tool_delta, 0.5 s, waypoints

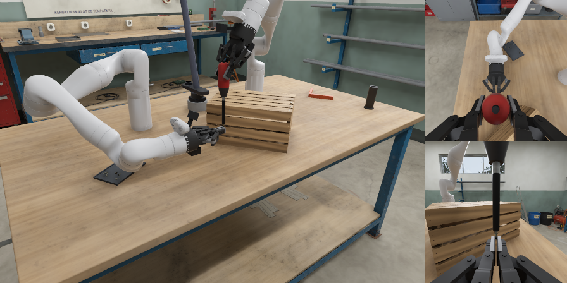R 21 427 950, 82 -1 58, 58 0 -82, 2. L 39 223 962, -44 84 -32, -57 1 82, 37. Camera 534, 0 44 90, 100 0 0

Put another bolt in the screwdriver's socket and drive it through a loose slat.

R500500501500500500515 L493500510500500500490
